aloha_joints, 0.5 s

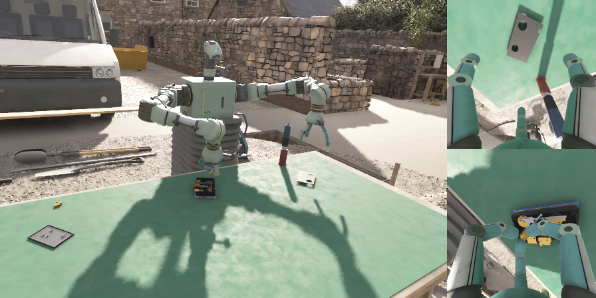R joints 92 41 -101 92 -99 99 -91, 472 -191 83, -28 20 -94, 28 -92 -28, 15, tips 0 -14 130, 15 7 131, -15 6 131. L joints 111 48 -107 86 -111 109 -89, 540 329 199, -1 0 -100, 0 -100 0, 142, tips 0 82 147, 71 -41 147, -71 -41 147. Torso joints 280. Base. Camera 1523 -789 650, -80 49 -35, 50 86 7
[1.935, 0.833, -1.866, 1.492, -1.944, 1.906, -1.560, 1.00, 0.000, 0.082, 0.147, 0.071, -0.041, 0.147, -0.071, -0.041, 0.147, 1.610, 0.711, -1.756, 1.604, -1.729, 1.729, -1.588, 0.11, 0.000, -0.014, 0.130, 0.015, 0.007, 0.131, -0.015, 0.006, 0.131, 0.280, 0.000, 0.000, 0.000]

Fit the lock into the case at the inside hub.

[1.935, 0.832, -1.867, 1.493, -1.945, 1.906, -1.559, 1.00, 0.000, 0.082, 0.147, 0.071, -0.041, 0.147, -0.071, -0.041, 0.147, 1.609, 0.751, -1.877, 1.416, -1.698, 1.785, -2.649, 0.01, 0.000, -0.014, 0.130, 0.010, 0.006, 0.129, -0.010, 0.006, 0.128, 0.280, 0.000, 0.000, 0.000]
